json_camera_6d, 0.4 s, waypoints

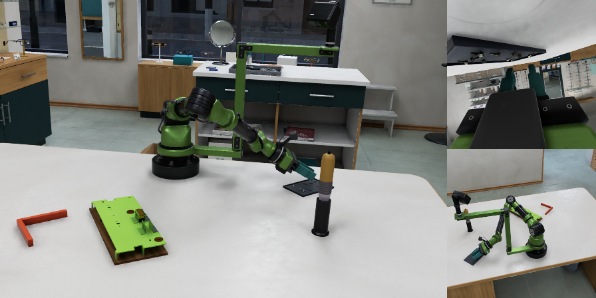R 297 84 1635, 85 50 18, -2 -31 95, 27. Camera 612, 4 -95 -31
{"arm": {"position": [0.297, 0.084, 1.635], "rotation": [-0.533, 0.808, 0.251, -0.024, -0.311, 0.950], "gripper": 0.027}}

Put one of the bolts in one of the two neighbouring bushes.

{"arm": {"position": [0.296, 0.104, 1.644], "rotation": [-0.533, 0.809, 0.247, -0.032, -0.311, 0.950], "gripper": 0.013}}
